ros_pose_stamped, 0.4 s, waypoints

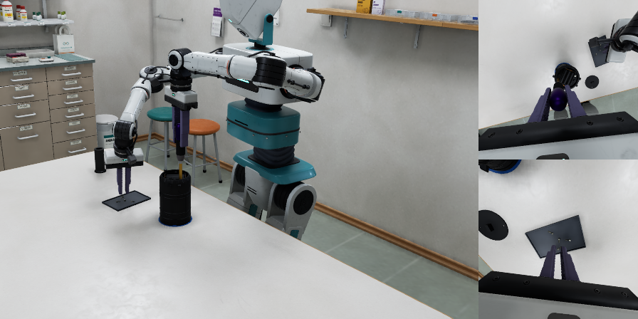R 531 -168 44, -7 -27 -96, 97 -24 0, 13. L 439 94 293, 1 0 -100, 0 -100 0, 35. Base. Camera 1179 1447 805, -55 -76 -35, -82 57 4
right_pose: {position: {x: 0.5310, y: -0.1679, z: 0.0437}, orientation: {x: 0.779, y: 0.612, z: -0.111, w: 0.085}}
right_gripper: {position: 0.0128}
left_pose: {position: {x: 0.4391, y: 0.0936, z: 0.2929}, orientation: {x: 1.000, y: -0.001, z: 0.003, w: 0.001}}
left_gripper: {position: 0.0349}
base: {forward: 0.0000, left: 0.0000, turn_left: 0.000}

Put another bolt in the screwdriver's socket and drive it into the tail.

right_pose: {position: {x: 0.5314, y: -0.1679, z: 0.0433}, orientation: {x: 0.779, y: 0.612, z: -0.111, w: 0.085}}
left_pose: {position: {x: 0.4391, y: 0.0937, z: 0.2868}, orientation: {x: 1.000, y: -0.002, z: 0.002, w: 0.003}}
left_gripper: {position: 0.0003}
base: {forward: -0.0001, left: 0.0000, turn_left: 0.000}
